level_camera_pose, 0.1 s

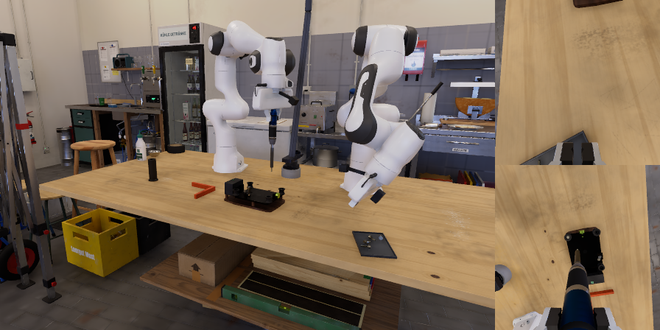R 97 124 1205, 1 100 0, -68 0 -74, 30. L 342 364 944, -47 86 21, 58 12 80, 8. Camera 1229, 0 25 97, 100 0 0
R524531551501600500432500426030 L586591486453586521558512580008

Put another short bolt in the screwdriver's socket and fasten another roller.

R516533561500600500432500427000 L592596477477597510567508574009
